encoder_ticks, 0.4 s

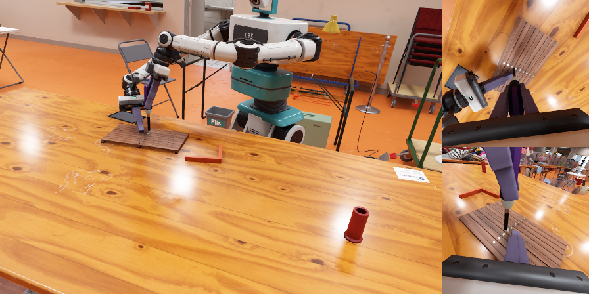R joints 60 36 -76 58 -47 50 -86, 611 -109 32, 23 82 -53, 96 -27 1, 0. L joints 87 -4 -85 59 -110 80 -130, 593 -85 145, 33 -9 -94, 26 97 0, 27. Torso joints 323. Base. Camera 1171 1006 570, -60 -67 -44, -76 64 7
2725,2457,1189,2704,1517,2621,1074,0,3037,1999,1085,2724,792,2960,563,27,323,0,0,2048

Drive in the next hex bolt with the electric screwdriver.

2725,2455,1186,2702,1515,2621,1076,0,3052,1999,1094,2702,804,2967,538,0,323,0,0,2048
